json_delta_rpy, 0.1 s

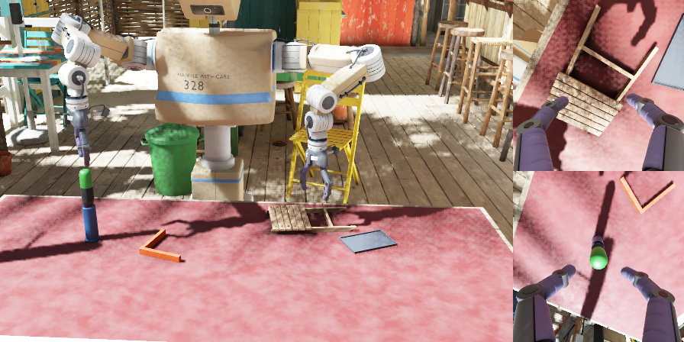R 470 -331 270, 1 1 -100, 87 49 2, 64, tips 0 -41 146, 0 40 147. L 316 352 111, 0 0 -100, 77 64 0, 83, tips 0 49 146, 0 -51 146. Base. Camera 1935 248 828, -93 -5 -37, -5 100 0

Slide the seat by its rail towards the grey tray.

{"left": {"position": {"x": -1.0, "y": 3.4, "z": -7.4}, "rotation": {"roll": -0.3, "pitch": 0.0, "yaw": -2.5}, "grip": 0.72}}
